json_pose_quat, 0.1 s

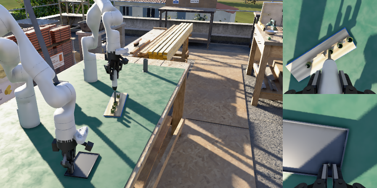R 463 -581 33, 0 0 -100, 29 -96 0, 8. L 411 -21 208, 0 -1 -100, -32 -95 1, 32. Camera 958 -1223 702, -28 86 -42, 95 31 1
{"right": {"position": [0.463, -0.581, 0.033], "rotation": [0.001, 0.989, 0.146, -0.002], "gripper": 0.008}, "left": {"position": [0.411, -0.021, 0.208], "rotation": [0.004, 0.987, -0.162, 0.002], "gripper": 0.032}}

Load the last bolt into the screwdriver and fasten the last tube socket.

{"right": {"position": [0.463, -0.581, 0.041], "rotation": [0.001, 0.991, 0.133, -0.002], "gripper": 0.009}, "left": {"position": [0.411, -0.021, 0.209], "gripper": 0.000}}
